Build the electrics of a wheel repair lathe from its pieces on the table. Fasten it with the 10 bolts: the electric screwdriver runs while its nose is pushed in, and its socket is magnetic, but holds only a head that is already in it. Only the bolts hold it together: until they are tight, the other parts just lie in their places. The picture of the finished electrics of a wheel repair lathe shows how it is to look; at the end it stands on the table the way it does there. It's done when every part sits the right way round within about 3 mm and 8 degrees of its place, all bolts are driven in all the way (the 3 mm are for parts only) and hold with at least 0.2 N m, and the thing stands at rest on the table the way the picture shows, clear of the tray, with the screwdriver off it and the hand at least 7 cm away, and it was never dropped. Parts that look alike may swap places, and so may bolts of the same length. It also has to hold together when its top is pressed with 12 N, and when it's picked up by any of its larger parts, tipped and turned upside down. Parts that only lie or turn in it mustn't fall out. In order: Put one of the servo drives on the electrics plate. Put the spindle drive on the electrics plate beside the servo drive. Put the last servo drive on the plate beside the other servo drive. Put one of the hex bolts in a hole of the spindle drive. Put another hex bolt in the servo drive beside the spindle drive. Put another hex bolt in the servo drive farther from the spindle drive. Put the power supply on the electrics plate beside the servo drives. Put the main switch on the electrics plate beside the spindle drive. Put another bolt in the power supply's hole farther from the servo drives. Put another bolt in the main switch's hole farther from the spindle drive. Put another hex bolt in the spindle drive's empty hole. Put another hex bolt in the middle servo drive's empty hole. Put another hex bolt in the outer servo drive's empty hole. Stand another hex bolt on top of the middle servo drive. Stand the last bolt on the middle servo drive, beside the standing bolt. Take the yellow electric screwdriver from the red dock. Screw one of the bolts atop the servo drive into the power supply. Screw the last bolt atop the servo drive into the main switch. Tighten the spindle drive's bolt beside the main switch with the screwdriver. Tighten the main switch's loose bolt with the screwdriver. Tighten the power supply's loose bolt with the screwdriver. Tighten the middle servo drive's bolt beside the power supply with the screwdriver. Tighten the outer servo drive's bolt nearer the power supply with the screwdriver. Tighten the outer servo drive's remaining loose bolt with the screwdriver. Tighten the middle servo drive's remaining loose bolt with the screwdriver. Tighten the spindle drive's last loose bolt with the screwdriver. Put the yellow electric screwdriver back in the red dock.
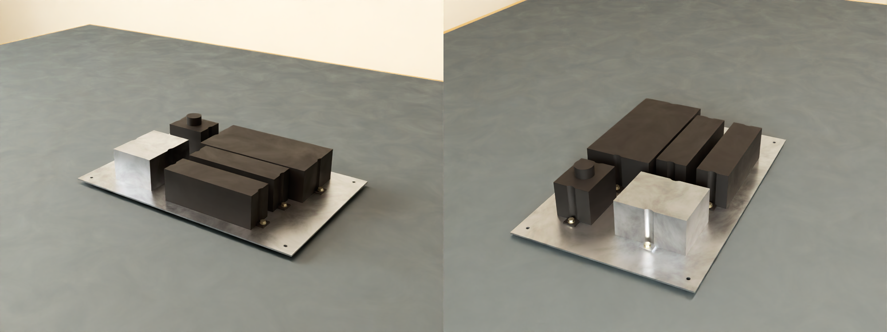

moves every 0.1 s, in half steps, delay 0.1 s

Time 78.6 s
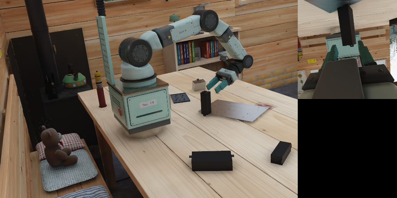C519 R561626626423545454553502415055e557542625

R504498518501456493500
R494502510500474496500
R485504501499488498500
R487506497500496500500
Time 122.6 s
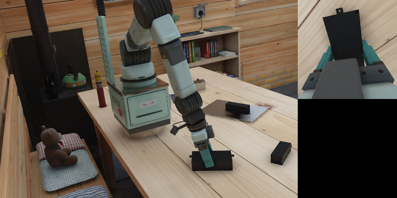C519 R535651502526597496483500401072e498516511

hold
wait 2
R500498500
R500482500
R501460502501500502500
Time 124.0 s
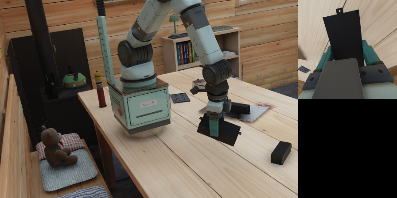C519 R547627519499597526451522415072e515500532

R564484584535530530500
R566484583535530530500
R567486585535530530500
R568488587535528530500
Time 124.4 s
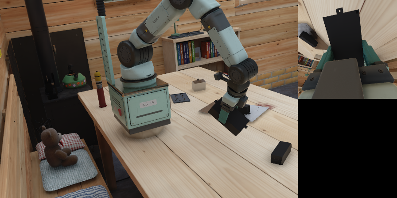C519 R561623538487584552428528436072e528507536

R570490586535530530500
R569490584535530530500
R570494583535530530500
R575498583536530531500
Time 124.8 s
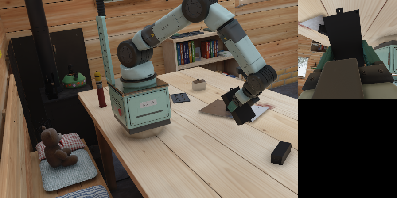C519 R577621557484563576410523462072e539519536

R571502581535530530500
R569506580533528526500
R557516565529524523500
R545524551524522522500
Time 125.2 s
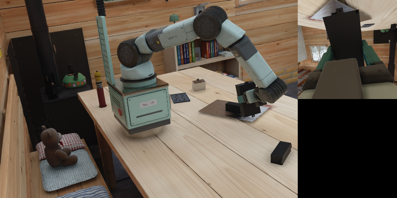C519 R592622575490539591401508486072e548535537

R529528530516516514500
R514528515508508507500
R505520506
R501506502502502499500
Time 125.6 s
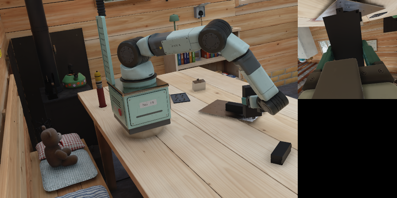C519 R597628581495529596400499495072e551547538

hold
R499498498
hold
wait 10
R499502498
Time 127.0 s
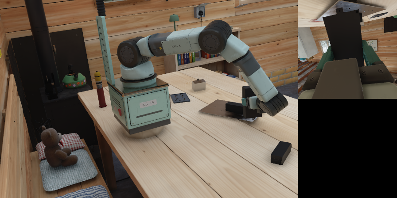C519 R597629581496529596400500496072e551548537

R498504496500498500500
R498506496
R500508500
R501510502
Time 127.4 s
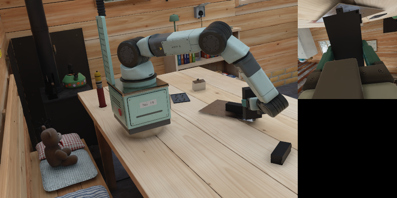C519 R597630580495529596400500495072e551549537

R501510502
R500510500
R500510500
R501508497
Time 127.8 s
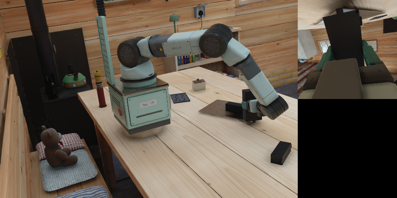C519 R597633580495529596400500495072e552551537

R501508497
R499508498
R498508501
R499508498
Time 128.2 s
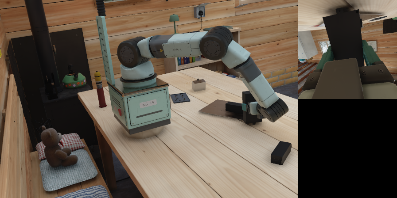C519 R597635580495529596400500495072e552553537

R499508498
hold
R500498500500500500500
hold
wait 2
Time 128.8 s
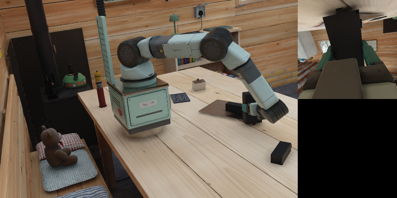C519 R597635580495528596400500495072e552554537

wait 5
R500498500500500500516
R500500500
hold
hold
hold
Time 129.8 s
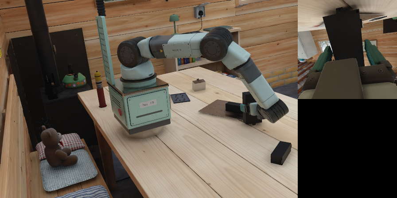C519 R597635580495528596400500495087e552554537

R501498493
R502496481
R502490463
R504482445
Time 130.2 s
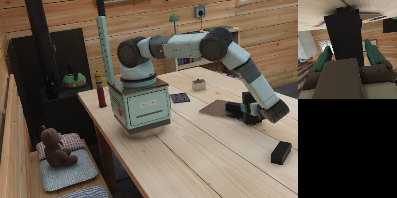C519 R597635578495528596400500495088e552554537

R505484451
R501492479
hold
hold
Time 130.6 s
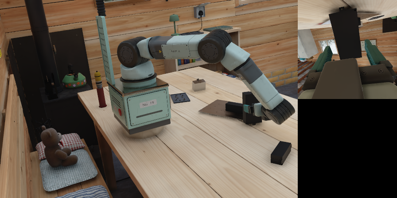C519 R598632569495528596400500495088e550555534

hold
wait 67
R501498497
R501488484
R499472471
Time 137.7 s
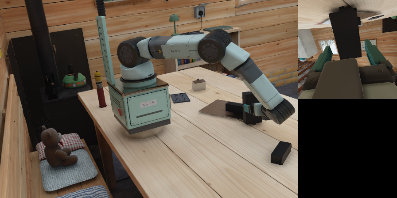C519 R598631569495528596400500495088e550555534

R493458468497496499500
R486448476495490498500
R471438505490476498500
R458430537483464497506
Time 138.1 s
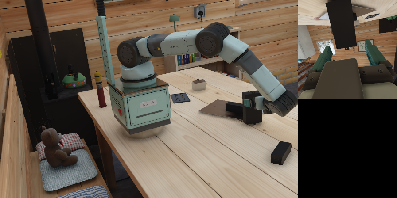C519 R595621563490531594401501489088e548549533

R449426554483458497500
R441426561483454497500
R437430562484450495500
R439436557484448495500
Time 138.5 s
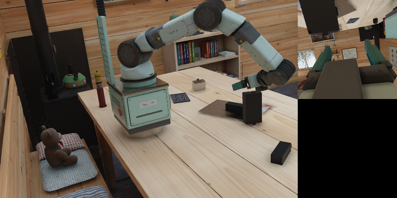C519 R584606575463544582409500458092e549528544

R441448538485442496500
R443458520486436498500
R445466507486432498500
R447474502488432499500
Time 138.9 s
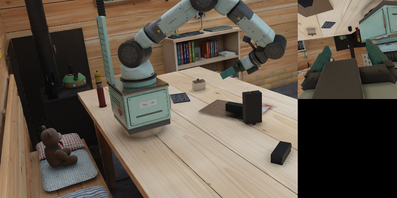C519 R571595582434553553436496424094e548512559

R457482495489430501500
R471490486490432503500
R479494481491430504500
R488498479492432506500
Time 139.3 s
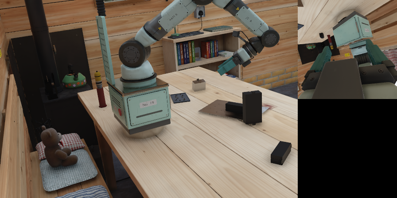C519 R562591580417555509482488402094e548507571

R501500479491432509500e512508543
R515502481492432511500
R524502486491432513500
R527504491489432514500
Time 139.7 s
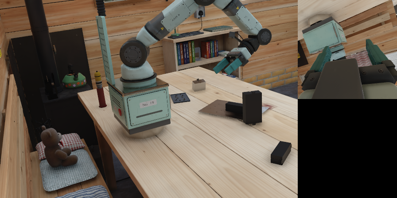C519 R563591576421549463533483407094e550508581

R538516499488434517500
R551524508485434519500
R555532515483434520500e521548579
R552536519483438520500e512546592
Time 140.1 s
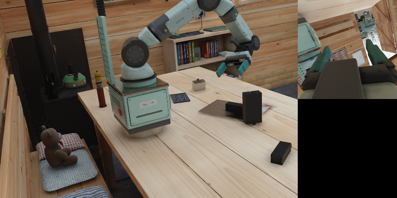C519 R572595576444534424575483437094e554515594

R556546532481444521500e509562603
R562558548479448521500e504582612
R559566556480452519500
R554568558479454517500e490594597
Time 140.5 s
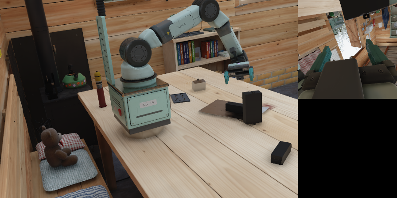C519 R583604583472517405595489470094e557529615

R545562549478460515500
R536552540481468512500
R524538517488480508500
R515522490496490504500
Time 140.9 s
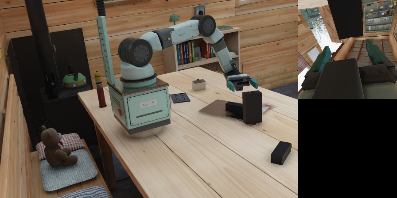C519 R594618594502499400600499502094e555548632

R508512485
hold
hold
hold
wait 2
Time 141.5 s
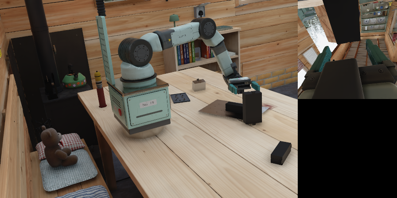C519 R595620592505498400600501505094e555551632

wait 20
R501500497
R502500486
R502498477
R505498473501500497500
R505498470
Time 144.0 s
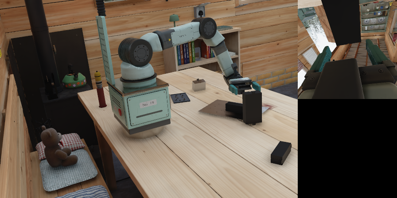C519 R596620589505498400600501505094e556551631

R505498464
R504498462
R503500470
R502500481
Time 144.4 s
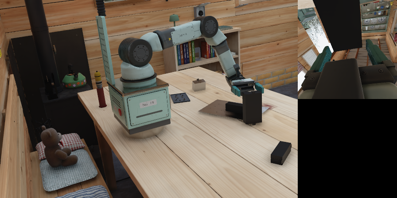C519 R597620582505498400600499505094e557549627

hold
R501500497
hold
hold
hold
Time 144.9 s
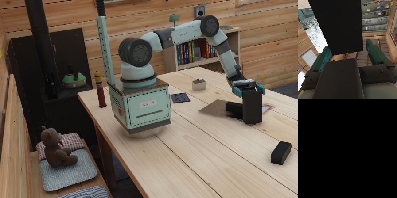C519 R597620579505498400600499505094e558549626

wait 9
R500500500500500500460
R500500500500500500460
R500500500500500500460
R500500500500500500460
R500500500500500500460
R500500500500500500490
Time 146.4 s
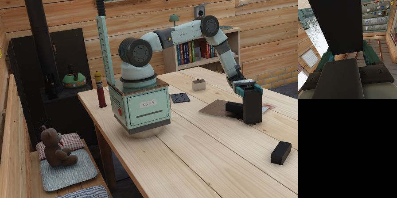C519 R597620579505498400600499505072e558549626

R500500500500500500490
R500500500500500500490
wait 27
R500496500
R501478502
R501460502503498501500
R504456503512494505500
R505460506521492512500
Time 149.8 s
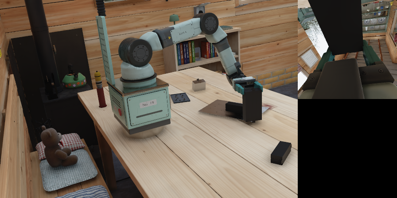C519 R597616579506500400600500506072e557544626

R512456514533486517500
R517452525544482521500
R526460543552480523500
R535478556553478525500
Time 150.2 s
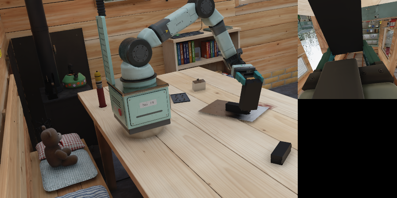C519 R599606583514526404598509517072e552522620

R538498568553476525500
R538516573553476525500
R534540568554478527500
R527558558554478527500e522510436
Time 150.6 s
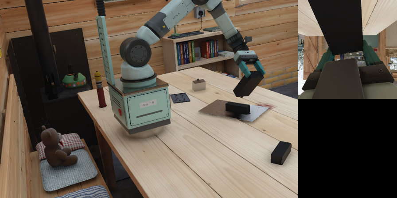C519 R607606597520565426591516539072e548509610

R519572547555478526500
R508578534555478526500
R504580525554478527500
R501576520553478525500
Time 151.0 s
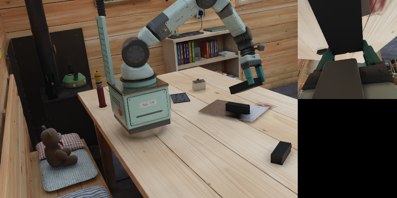C519 R611620607514591462579513560072e553513595

R497566517546482522500
R496552515538488517500
R497542508523492511500
R499530503512496505500
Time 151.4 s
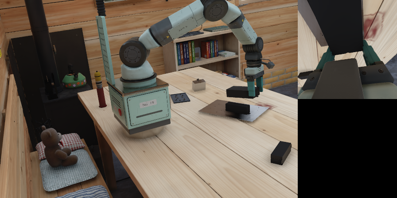C519 R611634611502600495568502573072e559524577

R497516504
R498504501502500504500
hold
hold
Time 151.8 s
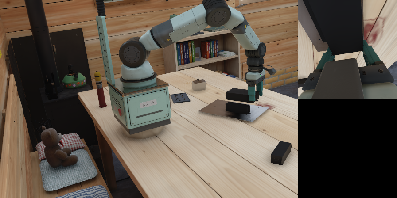C519 R611639612500600500567500574072e560528575

hold
hold
R500498500
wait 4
R500498500504500503500
hold
hold
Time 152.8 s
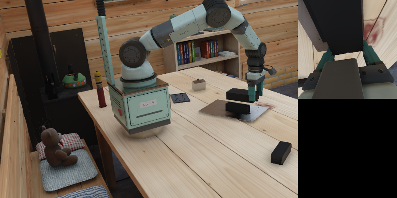C519 R611639612499600500567500574072e560529575

hold
R500498500
R503504501500502500500
R504508500
R502510499
